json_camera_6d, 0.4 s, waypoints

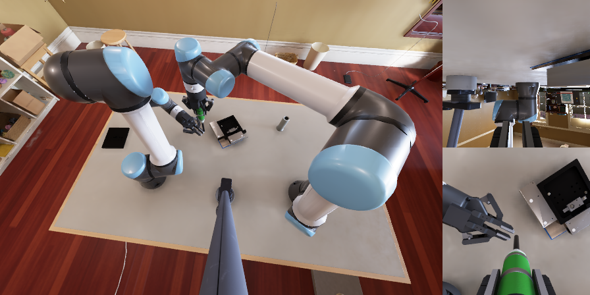R -97 -168 679, 0 40 92, 99 11 -5, 31. L -130 -95 868, 76 65 3, 60 -72 34, 12. Camera 842, 0 -42 -91
{"right": {"position": [-0.097, -0.168, 0.679], "rotation": [0.122, -0.910, 0.396, 0.993, 0.113, -0.046], "gripper": 0.031}, "left": {"position": [-0.130, -0.095, 0.868], "rotation": [-0.239, 0.241, 0.941, 0.601, -0.724, 0.338], "gripper": 0.012}}

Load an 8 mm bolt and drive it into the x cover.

{"right": {"position": [-0.033, -0.172, 0.698], "rotation": [0.122, -0.910, 0.396, 0.992, 0.113, -0.047], "gripper": 0.000}, "left": {"position": [-0.131, -0.095, 0.868], "rotation": [-0.239, 0.241, 0.941, 0.601, -0.724, 0.338], "gripper": 0.012}}
